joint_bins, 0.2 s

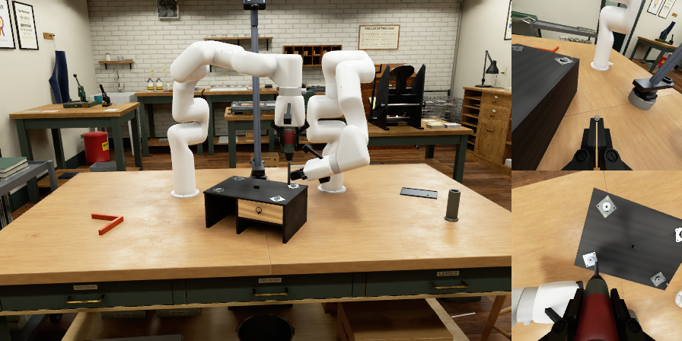R joints 38 13 16 88 -5 80 66, 402 92 309, 1 -1 -100, -21 -98 1, 36. L joints 1 0 -2 151 58 83 -142, 288 133 144, -40 -84 -36, -92 35 19, 2. Camera 1756 -84 585, -96 4 -27, 5 100 -1

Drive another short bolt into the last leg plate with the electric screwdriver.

128 128 128 128 128 128 128 0 131 127 131 133 135 126 122 0
